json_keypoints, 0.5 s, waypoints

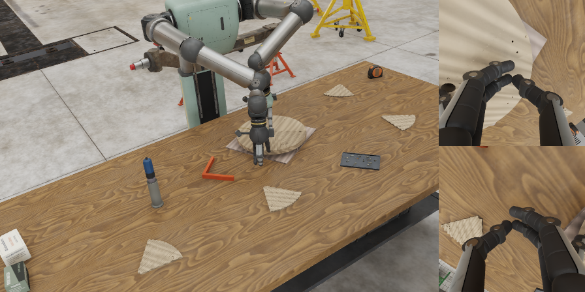R 693 -38 820, 22 -11 -97, -83 50 -24, 0, tips 0 -8 145, 23 6 147, 0 7 147, -23 100 132. L 390 140 836, -30 20 -93, -81 47 36, 0, tips 0 9 145, 23 -5 147, 0 -6 147, -23 -102 130. Base. Camera 1982 -604 1801, -81 25 -53, 36 93 -11
{"right": {"points": [666.6, -25.6, 936.8, 701.2, -43.2, 822.8, 684.7, -33.2, 818.0], "thumb": [0.0, -8.3, 145.1], "index": [23.0, 5.6, 146.7], "middle": [0.0, 6.9, 147.4], "ring": [-23.0, 99.9, 131.6]}, "left": {"points": [425.9, 116.1, 948.2, 381.8, 144.7, 839.9, 397.9, 135.3, 832.7], "thumb": [0.0, 9.3, 144.7], "index": [23.0, -5.4, 146.6], "middle": [0.0, -6.3, 147.2], "ring": [-23.0, -102.0, 129.8]}, "base": [0.0, 0.0, 0.000]}

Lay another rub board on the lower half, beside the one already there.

{"right": {"points": [676.0, -29.3, 934.4, 711.1, -47.5, 820.6, 694.5, -37.4, 815.7], "thumb": [0.0, -8.6, 143.4], "index": [23.0, 7.6, 145.6], "middle": [0.0, 7.8, 145.3], "ring": [-23.0, 102.1, 129.3]}, "left": {"points": [425.1, 117.0, 959.8, 380.6, 145.6, 851.7, 396.7, 136.2, 844.4], "thumb": [0.0, 11.5, 144.3], "index": [23.0, -9.5, 146.0], "middle": [0.0, -9.1, 146.2], "ring": [-23.0, -102.4, 129.3]}, "base": [-0.1, 0.1, 0.001]}
